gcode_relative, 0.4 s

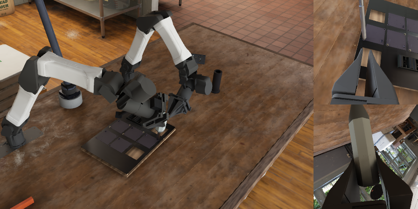R 518 5 188, 37 75 -55, -61 64 46, 34. L 441 147 89, 15 -85 -50, -98 -17 0, 12. Camera 1034 -653 883, -51 62 -60, 75 66 4

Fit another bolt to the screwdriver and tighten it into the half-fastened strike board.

T1 G91 G1 X-0.4 Y-2.0 Z15.7 A0.4 B0.3 C0.2 S23.8
